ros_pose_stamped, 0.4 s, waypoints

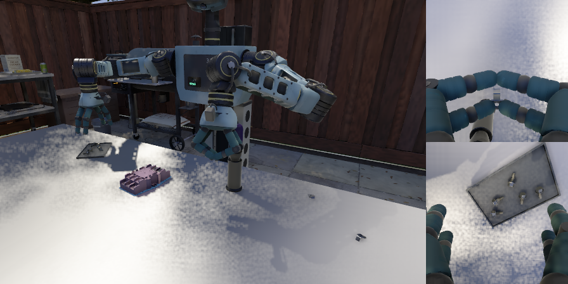R 401 -330 91, 0 0 -100, 99 17 0, 112, tips 19 -66 131, 19 66 131, -19 66 131, -19 -66 131. L 521 279 123, 25 6 -97, 22 -98 0, 0, tips 19 6 109, 19 -7 109, -19 -10 109, -19 10 109. Base. Camera 1003 543 375, -82 -46 -34, -49 87 1
right_pose: {position: {x: 0.4012, y: -0.3301, z: 0.0910}, orientation: {x: 0.644, y: 0.765, z: 0.001, w: 0.001}}
right_gripper: {position: 0.1117}
right_thumb: {thumb_x: 0.0186, thumb_y: -0.0659, thumb_z: 0.1311}
right_index: {index_x: 0.0186, index_y: 0.0658, index_z: 0.1312}
right_middle: {middle_x: -0.0186, middle_y: 0.0658, middle_z: 0.1312}
right_ring: {ring_x: -0.0186, ring_y: -0.0658, ring_z: 0.1312}
left_pose: {position: {x: 0.5206, y: 0.2787, z: 0.1231}, orientation: {x: -0.985, y: -0.109, z: -0.131, w: 0.016}}
left_gripper: {position: 0.0000}
left_thumb: {thumb_x: 0.0186, thumb_y: 0.0062, thumb_z: 0.1087}
left_index: {index_x: 0.0186, index_y: -0.0069, index_z: 0.1087}
left_middle: {middle_x: -0.0186, middle_y: -0.0096, middle_z: 0.1089}
left_ring: {ring_x: -0.0186, ring_y: 0.0096, ring_z: 0.1088}
base: {forward: 0.0000, left: 0.0000, turn_left: 0.000}

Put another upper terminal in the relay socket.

right_pose: {position: {x: 0.4013, y: -0.3305, z: 0.0908}, orientation: {x: 0.644, y: 0.765, z: 0.001, w: 0.002}}
right_thumb: {thumb_x: 0.0186, thumb_y: -0.0658, thumb_z: 0.1312}
right_index: {index_x: 0.0186, index_y: 0.0657, index_z: 0.1312}
right_middle: {middle_x: -0.0186, middle_y: 0.0657, middle_z: 0.1312}
right_ring: {ring_x: -0.0186, ring_y: -0.0657, ring_z: 0.1312}
left_pose: {position: {x: 0.5137, y: 0.1141, z: 0.1248}, orientation: {x: -0.998, y: -0.003, z: -0.068, w: -0.002}}
left_thumb: {thumb_x: 0.0186, thumb_y: 0.0052, thumb_z: 0.1082}
left_index: {index_x: 0.0186, index_y: -0.0052, index_z: 0.1075}
left_middle: {middle_x: -0.0186, middle_y: -0.0072, middle_z: 0.1077}
left_ring: {ring_x: -0.0186, ring_y: 0.0083, ring_z: 0.1077}
base: {forward: 0.0000, left: 0.0001, turn_left: 0.000}
